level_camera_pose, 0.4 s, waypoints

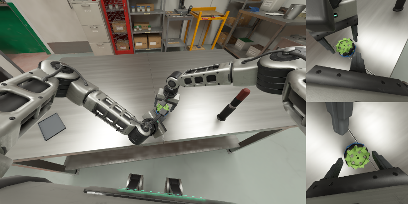R 61 481 363, -16 99 5, -95 -17 25, 88. L 52 462 277, 47 60 64, 52 40 -75, 0. Base. Head 5 50. Camera 520, 0 77 64, 100 0 0
R515620341484599505405483525088 L513616319547560564552540425000 B500500500 E500500

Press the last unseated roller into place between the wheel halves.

R515620341483599504405483524088 L517620325547560564552540425000
